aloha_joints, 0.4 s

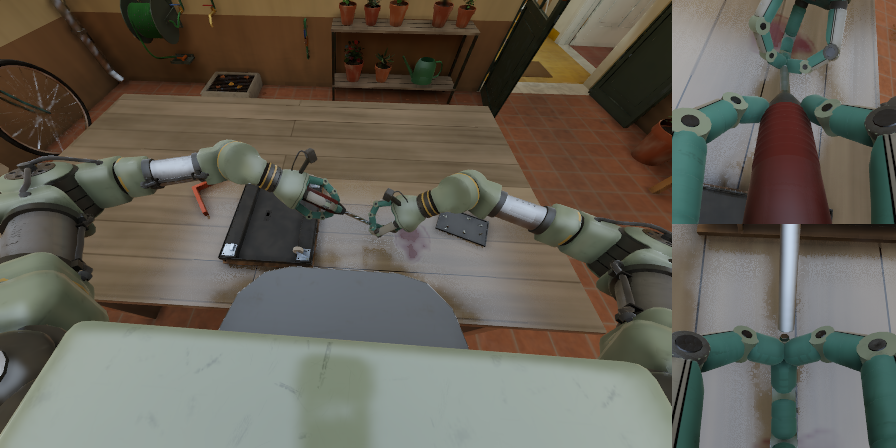R joints 56 49 -76 113 -106 56 -114, 425 -70 836, 2 71 -71, 88 -34 -32, 0, tips 0 -8 131, 6 4 131, -7 4 131. L joints 71 49 -88 115 -84 41 -94, 427 34 915, 0 -83 -56, -66 -42 62, 25, tips 0 22 145, 17 -10 145, -18 -9 145. Torso joints 344. Base. Camera 95 5 1365, 53 4 -85, 7 -100 0
[1.238, 0.853, -1.528, 2.014, -1.458, 0.724, -1.644, 0.18, 0.000, 0.022, 0.145, 0.017, -0.010, 0.145, -0.018, -0.009, 0.145, 0.984, 0.847, -1.327, 1.980, -1.845, 0.978, -1.981, 0.00, 0.000, -0.008, 0.131, 0.006, 0.004, 0.131, -0.007, 0.004, 0.131, 0.344, 0.000, 0.000, 0.000]

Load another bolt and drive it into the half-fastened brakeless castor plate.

[1.241, 0.853, -1.528, 2.016, -1.460, 0.725, -1.641, 0.07, 0.000, 0.000, 0.134, -0.008, 0.006, 0.127, 0.008, 0.005, 0.126, 0.993, 0.840, -1.326, 1.988, -1.853, 0.985, -1.963, 0.00, 0.000, -0.006, 0.130, 0.004, 0.003, 0.129, -0.005, 0.002, 0.129, 0.344, 0.000, 0.000, 0.000]
